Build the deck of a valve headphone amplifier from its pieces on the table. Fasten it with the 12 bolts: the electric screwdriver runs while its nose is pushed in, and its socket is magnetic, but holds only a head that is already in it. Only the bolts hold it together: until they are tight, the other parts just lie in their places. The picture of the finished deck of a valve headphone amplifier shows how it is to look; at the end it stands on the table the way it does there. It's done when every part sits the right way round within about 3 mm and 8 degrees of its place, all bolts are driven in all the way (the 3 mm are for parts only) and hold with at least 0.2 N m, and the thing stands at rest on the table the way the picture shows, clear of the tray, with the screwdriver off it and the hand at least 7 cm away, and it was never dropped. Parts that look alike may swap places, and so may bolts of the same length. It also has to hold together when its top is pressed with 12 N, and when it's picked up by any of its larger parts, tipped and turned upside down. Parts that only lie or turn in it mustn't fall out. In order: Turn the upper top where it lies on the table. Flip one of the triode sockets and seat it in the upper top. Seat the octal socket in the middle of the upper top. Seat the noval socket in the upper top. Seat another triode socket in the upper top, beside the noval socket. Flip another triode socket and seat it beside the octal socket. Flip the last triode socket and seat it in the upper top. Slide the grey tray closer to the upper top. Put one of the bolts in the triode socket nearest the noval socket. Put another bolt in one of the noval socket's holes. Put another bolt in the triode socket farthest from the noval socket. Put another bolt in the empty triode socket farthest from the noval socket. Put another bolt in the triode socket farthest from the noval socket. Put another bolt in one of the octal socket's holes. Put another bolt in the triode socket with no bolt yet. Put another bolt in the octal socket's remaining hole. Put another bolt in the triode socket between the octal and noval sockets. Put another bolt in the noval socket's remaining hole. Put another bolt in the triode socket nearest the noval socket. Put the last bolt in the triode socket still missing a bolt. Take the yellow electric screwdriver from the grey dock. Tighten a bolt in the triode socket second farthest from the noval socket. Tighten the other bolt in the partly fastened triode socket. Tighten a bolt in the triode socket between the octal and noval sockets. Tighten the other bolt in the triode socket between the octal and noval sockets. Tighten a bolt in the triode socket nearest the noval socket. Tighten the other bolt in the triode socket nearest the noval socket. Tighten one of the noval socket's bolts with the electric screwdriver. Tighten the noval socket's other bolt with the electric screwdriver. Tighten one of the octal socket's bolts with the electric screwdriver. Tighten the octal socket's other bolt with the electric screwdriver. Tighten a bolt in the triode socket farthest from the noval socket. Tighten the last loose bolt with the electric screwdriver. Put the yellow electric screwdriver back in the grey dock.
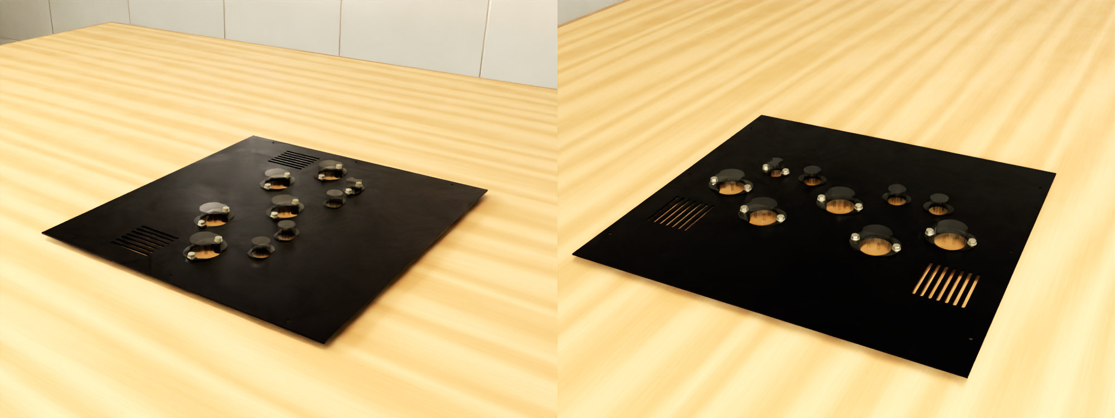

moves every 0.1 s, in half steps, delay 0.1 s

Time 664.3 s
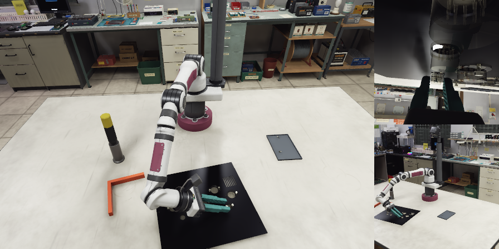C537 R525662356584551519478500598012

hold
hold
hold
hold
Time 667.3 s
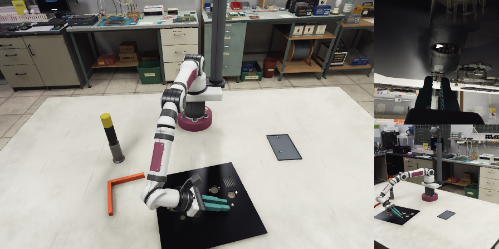C537 R525661356584551519478500598011

R542462544507500491500
R560472564511500489500
R569478573511500487500
R575484577511500489500
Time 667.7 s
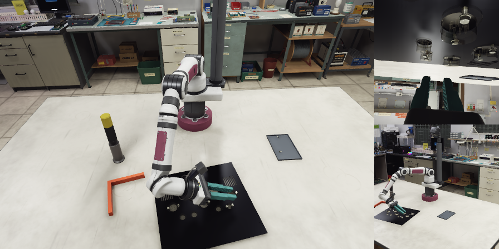C537 R532654364586547519479498598018

R577490578509498491500
R577494576509498495500
R575496575506496497500
R575498577504494498500
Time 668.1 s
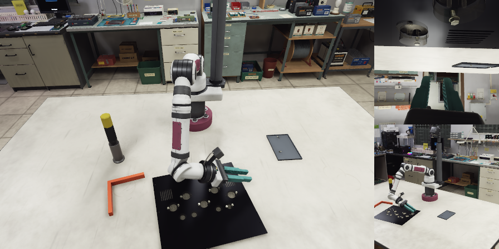C537 R547652379589541521480493598018

R575500577500492500500
R575504577498490504500
R575508575495488506500
R575510575493486505500
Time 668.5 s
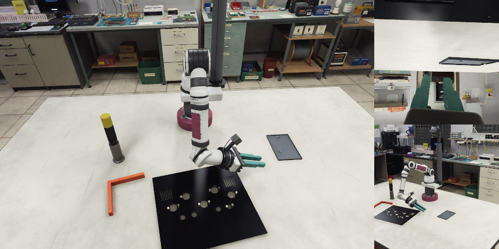C537 R563652395587541525476492597018

R573514577491484505500
R569520575489482505500
R566526569489482505500
R551532551492486503500
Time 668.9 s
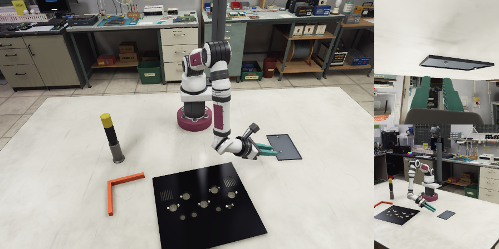C537 R577655410583547531466496594018

R533536529494492501500
R515526511
R506510503
hold
